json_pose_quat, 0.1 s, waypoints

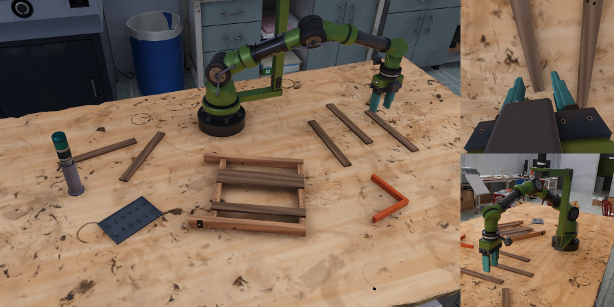R 152 539 62, 0 0 -100, 9 -100 0, 48. Camera 1163 -335 857, -74 23 -64, 30 95 0
{"arm": {"position": [0.152, 0.539, 0.062], "rotation": [0.001, 0.999, 0.043, 0.000], "gripper": 0.048}}

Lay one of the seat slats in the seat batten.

{"arm": {"position": [0.152, 0.540, 0.059], "rotation": [-0.002, 0.999, 0.044, 0.001]}}
